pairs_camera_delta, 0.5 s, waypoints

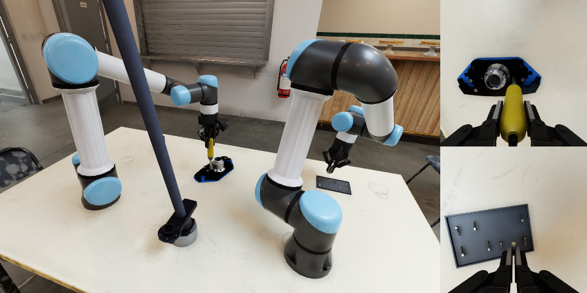R 517 102 1088, -22 89 41, -86 -37 35, 2. L -46 -20 1074, 1 88 48, -63 38 -68, 29. Camera 682, 1 -88 -48

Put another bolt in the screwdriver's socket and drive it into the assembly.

R: position x=-90 y=-14 z=+14 rotation rx=-10.5 ry=+1.8 rz=+20.5 grip=-1 | L: position x=+1 y=-11 z=-5 rotation rx=+0.0 ry=+0.0 rz=-0.1 grip=-9
